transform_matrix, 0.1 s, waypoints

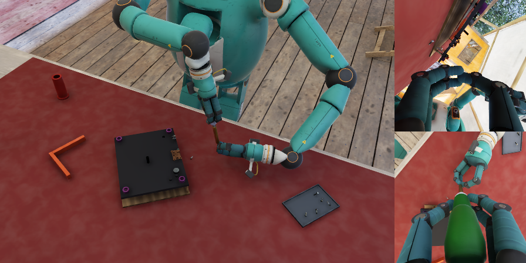R 438 191 220, -3 19 -98, 66 74 12, 17, tips 0 -17 145, 12 21 146, -12 13 146. L 434 217 93, 26 -97 0, 57 16 80, 0, tips 0 4 128, 12 -3 130, -12 -3 130. Base. Camera 1147 494 918, -64 -31 -70, -44 90 1
right matrix: -0.751 0.659 -0.034 0.438 0.642 0.741 0.194 0.191 0.153 0.124 -0.980 0.220; gripper: 0.017; thumb: 0.000 -0.017 0.145; index: 0.012 0.021 0.146; middle: -0.012 0.013 0.146
left matrix: 0.777 0.575 0.258 0.434 0.206 0.155 -0.966 0.217 -0.595 0.803 0.002 0.093; gripper: 0.000; thumb: 0.000 0.004 0.128; index: 0.012 -0.003 0.130; middle: -0.012 -0.003 0.130
base: 0.000 0.000 0.000

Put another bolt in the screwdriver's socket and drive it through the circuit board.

right matrix: -0.749 0.662 -0.028 0.436 0.654 0.745 0.135 0.200 0.110 0.083 -0.990 0.222; gripper: 0.003; thumb: 0.000 0.004 0.135; index: 0.012 -0.002 0.136; middle: -0.012 0.002 0.142
left matrix: 0.776 0.575 0.258 0.434 0.206 0.155 -0.966 0.217 -0.595 0.803 0.002 0.093; thumb: 0.000 0.000 0.126; index: 0.012 0.000 0.129; middle: -0.012 0.000 0.128
base: 0.000 -0.001 0.000
